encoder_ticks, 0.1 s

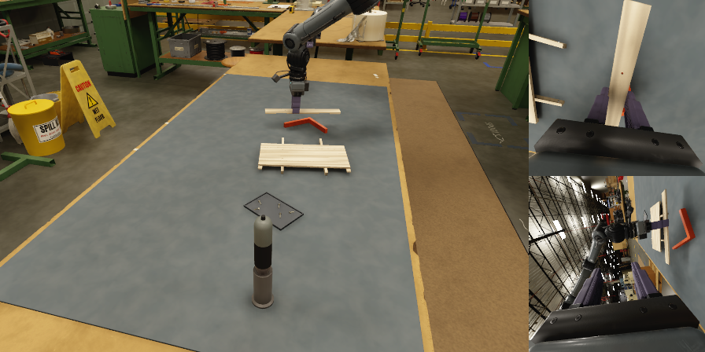R joints 33 43 -69 81 -25 51 -62, 431 -59 300, 0 100 0, 0 0 -100, 52. L joints 52 33 -90 66 -57 -20 -52, 465 246 86, 0 0 -100, 18 -98 0, 30. Torso joints 628. Base. Camera 397 1604 626, 12 -83 -54, -99 -15 1
2423,2534,1264,2972,1767,2625,1344,52,2639,2420,1023,2804,1403,1823,1456,30,628,0,0,2048

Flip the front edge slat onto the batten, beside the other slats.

2423,2533,1264,2972,1767,2626,1344,52,2639,2421,1024,2804,1403,1824,1456,27,628,-9,59,2041
